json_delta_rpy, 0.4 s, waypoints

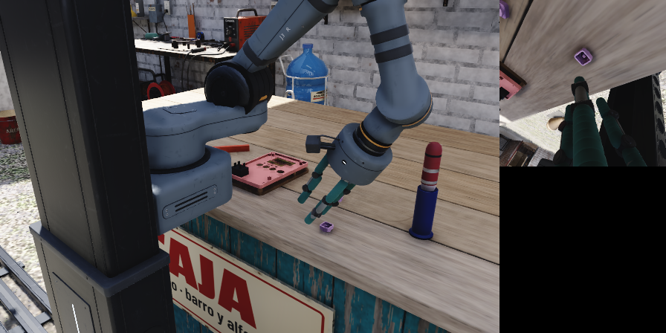R 286 -164 828, 0 55 -84, 0 -84 -55, 42. Base. Camera -362 -597 1242, 67 63 -38, 68 -73 -2

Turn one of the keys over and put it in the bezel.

{"arm": {"position": {"x": 36.3, "y": 1.4, "z": -6.6}, "rotation": {"roll": -12.5, "pitch": 0.3, "yaw": 0.2}}}
